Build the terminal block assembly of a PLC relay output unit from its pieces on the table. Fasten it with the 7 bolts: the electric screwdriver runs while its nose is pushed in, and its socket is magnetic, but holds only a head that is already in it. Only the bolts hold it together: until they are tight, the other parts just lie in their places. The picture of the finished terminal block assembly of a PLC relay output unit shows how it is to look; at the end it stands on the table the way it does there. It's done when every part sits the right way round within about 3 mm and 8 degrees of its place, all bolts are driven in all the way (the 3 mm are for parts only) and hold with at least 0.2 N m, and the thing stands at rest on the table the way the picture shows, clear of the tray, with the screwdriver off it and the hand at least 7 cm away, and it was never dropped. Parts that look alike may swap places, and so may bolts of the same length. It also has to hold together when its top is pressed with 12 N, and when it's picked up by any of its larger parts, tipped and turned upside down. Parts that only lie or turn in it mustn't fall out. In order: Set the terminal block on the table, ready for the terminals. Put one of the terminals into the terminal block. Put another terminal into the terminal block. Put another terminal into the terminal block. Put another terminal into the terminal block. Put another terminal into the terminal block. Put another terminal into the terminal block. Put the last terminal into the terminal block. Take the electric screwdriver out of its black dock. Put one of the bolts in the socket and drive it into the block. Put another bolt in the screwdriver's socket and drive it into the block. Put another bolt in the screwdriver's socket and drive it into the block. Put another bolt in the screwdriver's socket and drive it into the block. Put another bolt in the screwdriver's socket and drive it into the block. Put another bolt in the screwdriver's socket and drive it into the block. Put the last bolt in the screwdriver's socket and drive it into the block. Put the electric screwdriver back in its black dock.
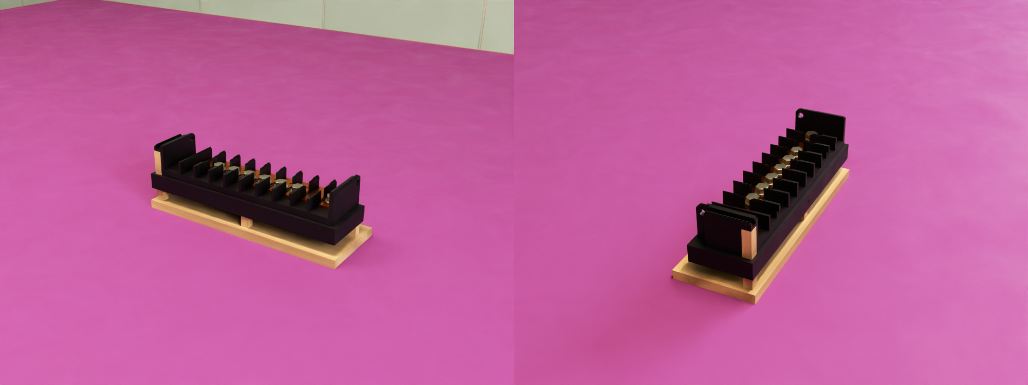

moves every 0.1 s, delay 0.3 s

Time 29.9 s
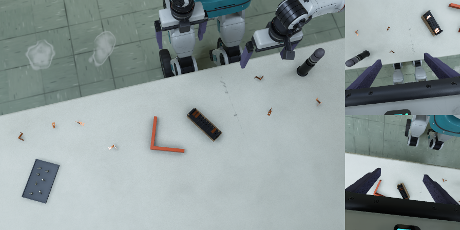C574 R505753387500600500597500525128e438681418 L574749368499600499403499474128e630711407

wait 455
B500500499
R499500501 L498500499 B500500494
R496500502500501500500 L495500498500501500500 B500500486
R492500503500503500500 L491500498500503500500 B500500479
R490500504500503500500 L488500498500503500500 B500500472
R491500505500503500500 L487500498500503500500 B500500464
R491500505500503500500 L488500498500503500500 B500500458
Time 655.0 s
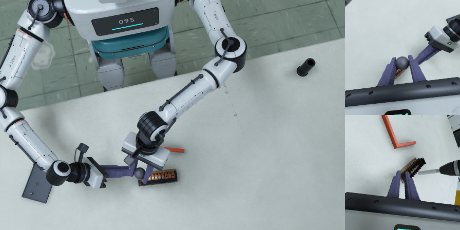C574 R457805284570571511568440457012e361747334 L472767273479589460410498543035e536710352

R469502505478471503500 L488497499
R469503504478470503500e489493506 L494498500
R468504503479469504500
R468503502480469504500 L499498501
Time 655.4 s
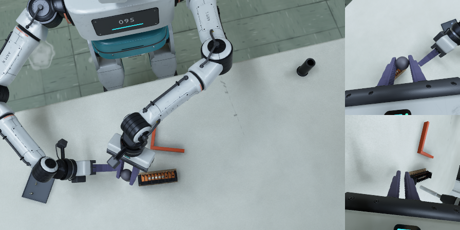C574 R442805286561578512577437514012e355746337 L463766272479589460410499543035e528709351

R468502501481469503500
R468502501482468503500
R468501499483467503500
R469501498484467504500
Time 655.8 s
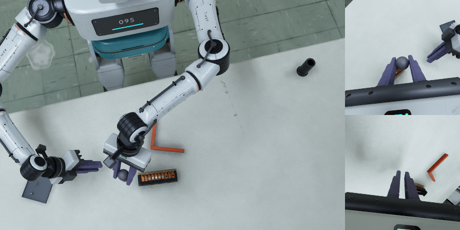C574 R428807287551585512560454565012e350743340 L462766272479589460410498543035e528709351

R469501497485467504500e496493502
R469501497486466503500
R468500496487465503500 L500499500
R468501494488465504500
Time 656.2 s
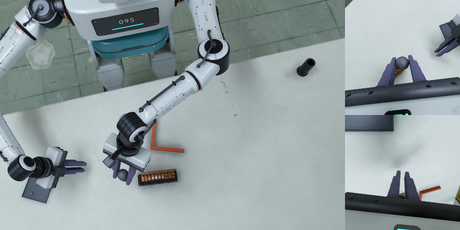C574 R413807286539591513514480597012e348741342 L462766272479589460410498543035e528709351

R469501493490465504500
R470501493491464503500
R470501493492464503500e502494497
R468501493493464503500
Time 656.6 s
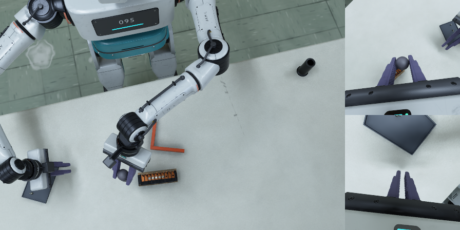C574 R400807284529595514469496595012e348740342 L462766272479589460410498543035e528709351

R468501492495464503500
R469502491496464503500
R471502491497466503500
R474504492498470503500
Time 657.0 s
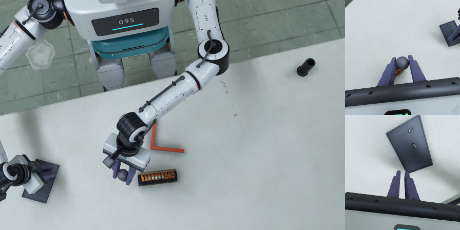C574 R385808280515597516419503559012e349738340 L462766272479589460410498543035e528709351

R480506494499477502500
R488507496499486501500
R494507498499493501500
R498504500
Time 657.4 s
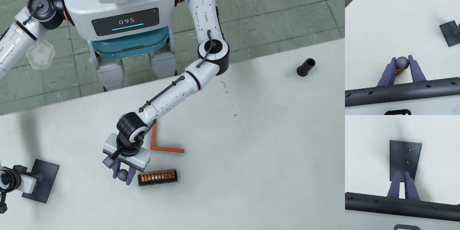C574 R374809277504598518402501517012e352738338 L462766272479589460410498543035e528709351

hold
R500501500
hold
hold
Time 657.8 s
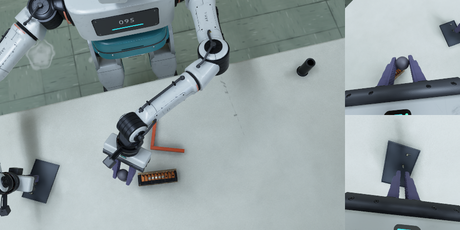C574 R373811277502598517401500511012e352739338 L462766272479589460410498543035e528709351

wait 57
R500501500
R500502500
R500505499
R500507498500501500500
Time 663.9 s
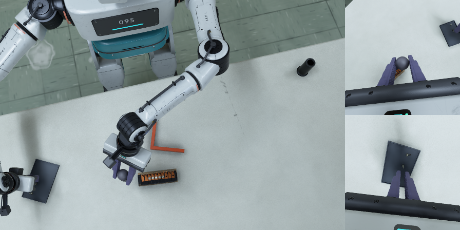C574 R373812276502598517401500511012e352739338 L462766272479589460410498543035e528709351

R500508498
R500508499500501500500
R500507500
R500506500
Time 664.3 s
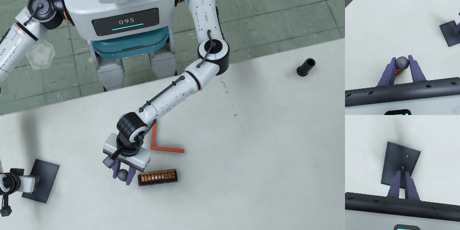C574 R373815276502598517401500512012e353740337 L462766272479589460410498543035e528709351

R500505500
R500504500
R500503500
R500503500
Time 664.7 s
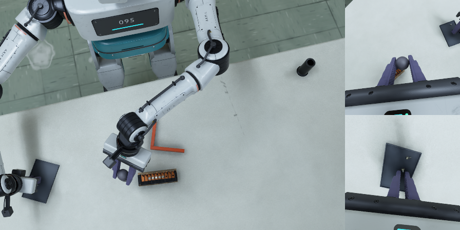C574 R373817276503598518401500513012e354742337 L462766272479589460410498543035e528709351

hold
hold
hold
hold
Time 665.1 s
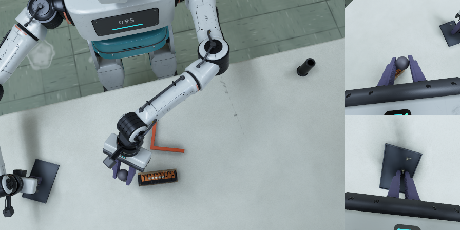C574 R373819276502598517401500513012e354742337 L462766272479589460410498543035e528709351

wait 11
R500501501500500500487
hold
hold
hold
hold
hold
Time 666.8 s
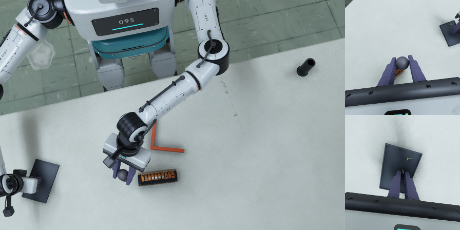C574 R373819276503598517401501513002e354742337 L462766272479589460410498543035e528709351

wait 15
R499499500
R499496500e500495499
R502492500500502499500
R505487500500506499500
R508485500501511499500
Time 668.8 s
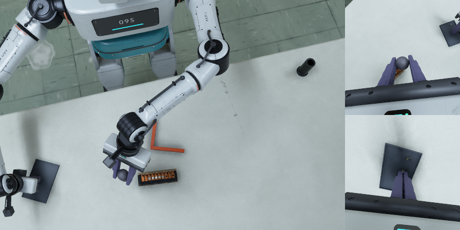C574 R373817276503598517401500513003e354741337 L462766272479589460410498543035e528709351

R514487500502519498500
R519492500503526498500
R522497500504531498500
R524499500505533497500
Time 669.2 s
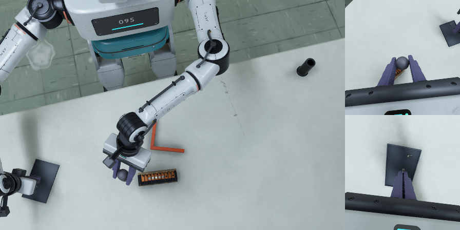C574 R377812276509598518407502536003e353740337 L462766272479589460410498543035e528709351

R525499500506534497500e501501500
R525499500507534497500
R525499500508534497500
R525499500510534497500
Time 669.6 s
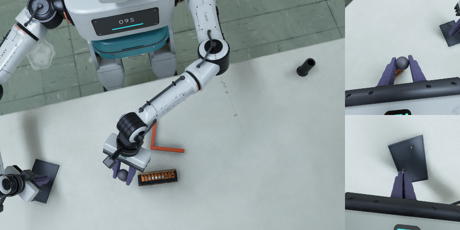C574 R386811275520596518431501573003e354741336 L462766272479589460410498543035e528709351

R524498500511534497500
R523498499512533497500
R522498500513532498500
R523498500514532498500e501501500
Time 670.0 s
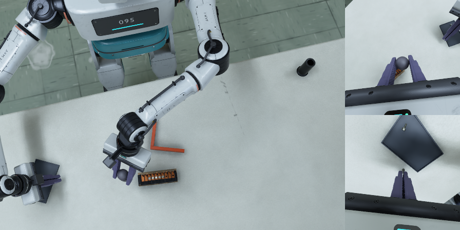C574 R397811275534592518477490597003e355743336 L462766272479589460410498543035e528709351

R524498500515532497500
R524498499516531497500
R524499499517531497500
R524499500519530497500
